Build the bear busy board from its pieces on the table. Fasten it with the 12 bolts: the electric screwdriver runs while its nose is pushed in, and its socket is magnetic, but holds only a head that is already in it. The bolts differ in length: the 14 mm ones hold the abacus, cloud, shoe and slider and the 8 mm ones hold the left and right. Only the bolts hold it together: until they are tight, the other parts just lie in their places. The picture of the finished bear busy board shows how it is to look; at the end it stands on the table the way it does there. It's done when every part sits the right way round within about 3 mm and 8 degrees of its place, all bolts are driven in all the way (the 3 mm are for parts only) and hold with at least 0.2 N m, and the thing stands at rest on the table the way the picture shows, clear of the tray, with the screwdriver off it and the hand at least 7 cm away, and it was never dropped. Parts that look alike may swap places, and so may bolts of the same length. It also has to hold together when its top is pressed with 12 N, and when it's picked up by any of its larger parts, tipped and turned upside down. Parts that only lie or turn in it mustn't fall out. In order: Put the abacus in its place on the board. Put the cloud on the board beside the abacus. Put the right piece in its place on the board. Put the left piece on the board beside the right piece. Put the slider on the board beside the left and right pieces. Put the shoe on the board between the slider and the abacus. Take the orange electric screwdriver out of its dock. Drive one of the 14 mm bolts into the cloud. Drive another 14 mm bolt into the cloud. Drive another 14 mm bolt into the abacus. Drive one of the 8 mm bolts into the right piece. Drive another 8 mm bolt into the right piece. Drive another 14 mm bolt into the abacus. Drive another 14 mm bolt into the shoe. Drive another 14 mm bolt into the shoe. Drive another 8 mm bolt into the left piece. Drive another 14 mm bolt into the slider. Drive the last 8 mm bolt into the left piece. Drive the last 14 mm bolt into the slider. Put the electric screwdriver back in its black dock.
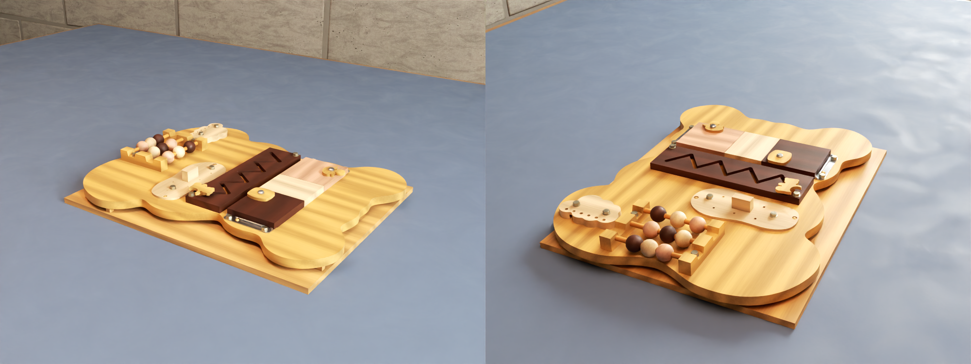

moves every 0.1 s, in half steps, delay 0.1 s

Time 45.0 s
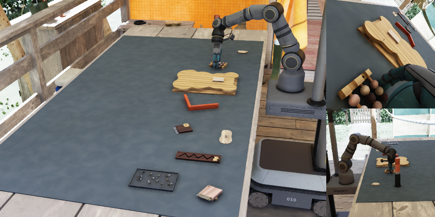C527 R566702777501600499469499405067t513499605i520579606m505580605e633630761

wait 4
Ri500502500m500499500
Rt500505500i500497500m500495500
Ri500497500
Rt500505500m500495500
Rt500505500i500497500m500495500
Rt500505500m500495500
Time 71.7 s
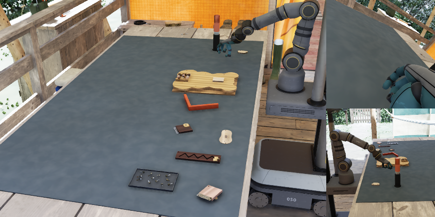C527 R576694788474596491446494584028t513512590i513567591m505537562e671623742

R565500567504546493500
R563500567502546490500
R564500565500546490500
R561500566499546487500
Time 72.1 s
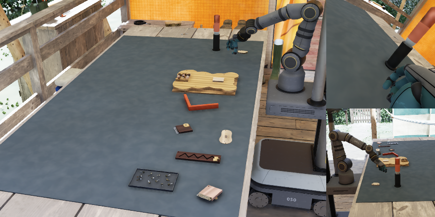C527 R589694800476597500472493596028t513512590i513567591m505537562e672624738

R562500564497546487500
R560500564497544487500
R558500564495544487500
R556500563493544484500
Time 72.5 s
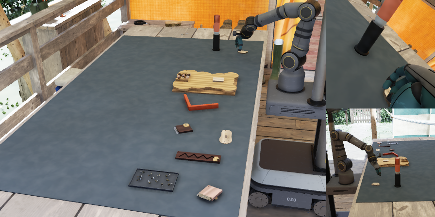C527 R600694811484599504499496600028t513512590i513567591m505537562e668623738

R556500561492542482500
R556500561492542482500
R551500556493538484500
R533500538496526489500
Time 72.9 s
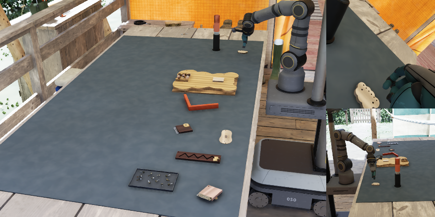C527 R611694822495600501526500597028t513512590i513567591m505537562e662622744

R515500517
hold
hold
hold
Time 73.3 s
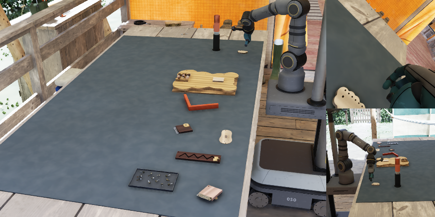C527 R616694827500600500537500593028t513512590i513567591m505537562e659622747

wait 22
R496504499
R482520498500498500500
R468536495500496500500
R464544496500496500500
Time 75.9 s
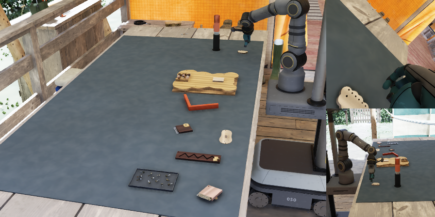C527 R614697827500600500536500593028t513512590i513567591m505537562e658622748

R472540496500496500500
R484534499
R492526498
R496522501
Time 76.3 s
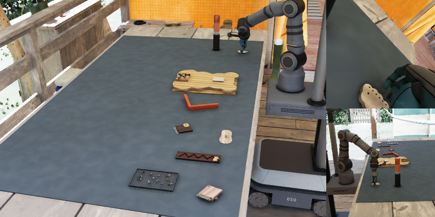C527 R609703826500600500534500594028t513512590i513567591m505537562e654623752

R498516502
R500508502
hold
hold
hold
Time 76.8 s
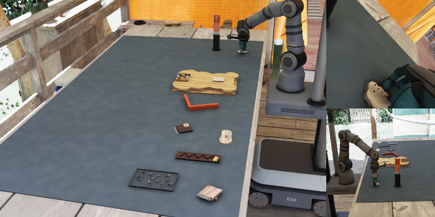C527 R609706826500600500534500594028t513512590i513567591m505537562e653623753

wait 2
Rt500499501
hold
Rt500504500i500495501
R500500500t500505500
hold
Ri501495500
Ri501495500
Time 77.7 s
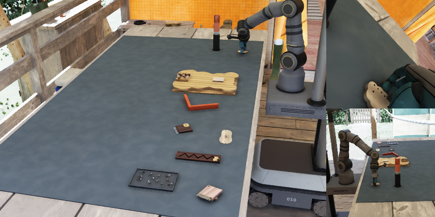C527 R609706826500600500534500594021t513516591i513563592m505537562e653623753

Rt501501500i501495500
Rt501500500i500499500
Rt500500499i500498499m500500499
Rt499503499i500496498m500500497
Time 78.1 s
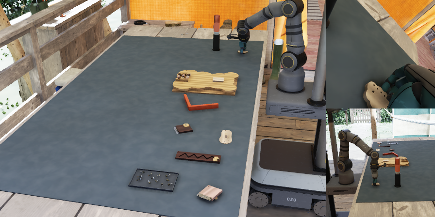C527 R609706826500600500534500594020t514516591i514560592m505537562e653623753

hold
Rt500505499i501495499m500500497
Rm500500497
hold
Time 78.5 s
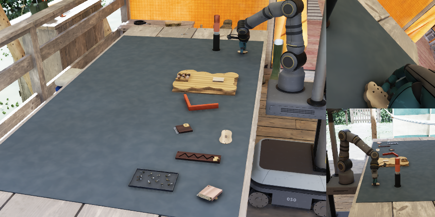C527 R609706826500600500534500594018t513517590i514560591m505537559e653623753

Rm500500497
hold
Rm500500498
Rm500500498
Rm500500498
hold
Rm500501498
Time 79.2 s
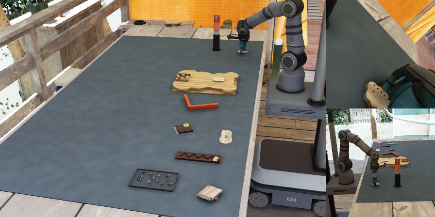C527 R609706826500600500534500594018t514518591i514560591m505537554e653623753

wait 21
R500498502
R500496502
R500492500
R500486500
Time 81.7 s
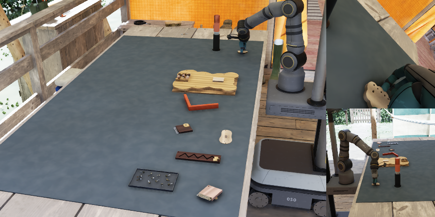C527 R609706826500600500534500594018t514518591i514560592m505538552e653623753

R498478500
R498470500
R495464495500496502500
R492458488500494502500
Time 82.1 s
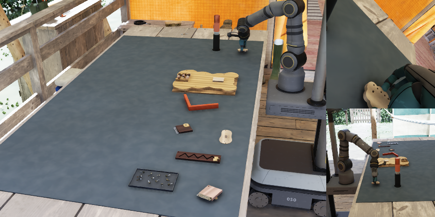C527 R609702826500600500534500594018t514518591i514560592m505538552e655623751

R484456478499488504500
R477460466499482506500
R467464454501474506500t500503499
R461468445500468508500
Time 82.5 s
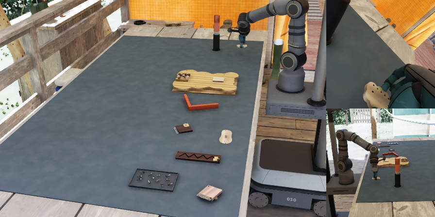C527 R607695822497600500528501596018t514518590i514560592m505538552e658622747

R454472439498464508500
R452478437498462508500
R448482436496460507500
R448488436496460507500
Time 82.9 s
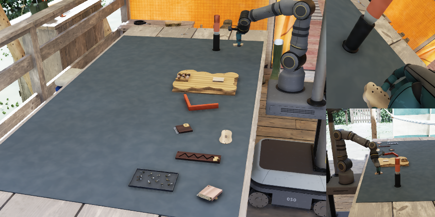C527 R599689812493600499506502600018t514518591i514560592m505538552e665623741

R446490435495460505500
R444494437495460503500
R442494438493460503500
R442494438493460503500
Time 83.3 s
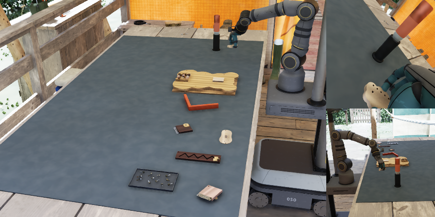C527 R589687800490599494481504598018t514518591i514560592m505538552e668623740

R442494438492460500500
R441496440492462500500
R439498442492462500500
R437498441492460500500
